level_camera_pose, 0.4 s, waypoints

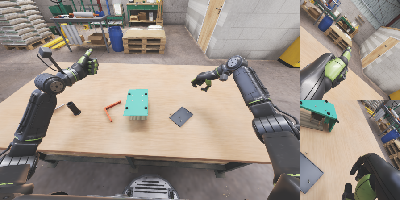R 306 435 499, 0 100 0, -78 0 63, 11, tips 17 29 106, 17 66 108, 7 43 74, -10 41 66, -21 39 59. L -221 244 472, 89 13 43, 44 -2 -90, 0, tips 55 -100 78, 22 -46 56, 5 -44 53, -12 -42 47, -29 -42 44. Base. Head 2 47. Camera 1368, 0 73 68, 100 0 0
R576609375500600500422500563011t500500500i500500500m500500500r500500500l500500500 L445561368589513543544498410000t500500500i500500500m500500500r500500500l500500500 B500500500 E500500

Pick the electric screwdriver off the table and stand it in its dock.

R577609375500600500422500563011 Li500498499m500499499r500499499 B500526500
